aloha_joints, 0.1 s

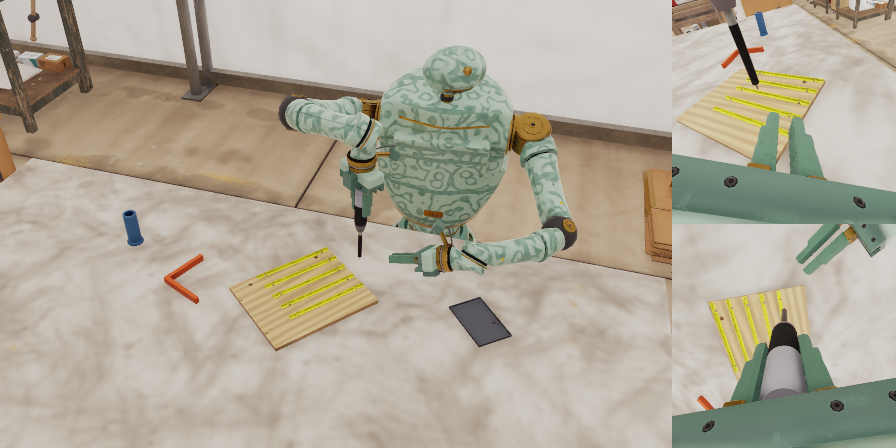R joints 134 29 -95 81 -112 128 -131, 564 -160 289, -1 1 -100, 66 75 0, 30. L joints 78 22 -64 84 138 -65 111, 547 -70 131, -17 -93 -32, -87 30 -40, 12. Torso joints 176. Base. Camera 1832 58 1240, -77 -17 -61, -22 98 0
[1.363, 0.392, -1.114, 1.465, 2.407, -1.126, 1.933, 0.11, 2.345, 0.512, -1.651, 1.415, -1.963, 2.239, -2.294, 0.28, 0.176, 0.000, 0.000, 0.000]

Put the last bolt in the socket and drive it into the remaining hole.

[1.369, 0.422, -1.068, 1.495, 2.333, -1.248, 1.666, 0.11, 2.303, 0.536, -1.674, 1.318, -2.025, 2.230, -2.264, 0.19, 0.175, 0.000, 0.000, 0.000]
